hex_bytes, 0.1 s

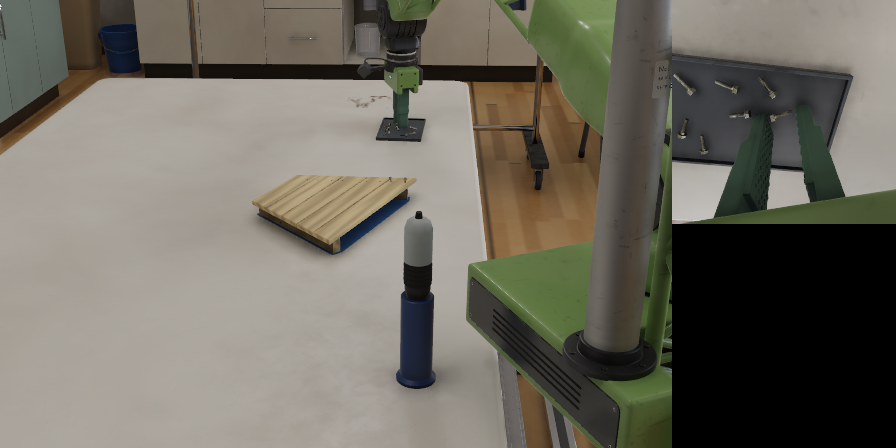R 132 620 1993, 0 100 0, -21 0 98, 22. Base. Camera 1381, -1 39 92, 100 2 0

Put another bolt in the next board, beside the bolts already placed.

8027FE7FB800800800DFE800800800
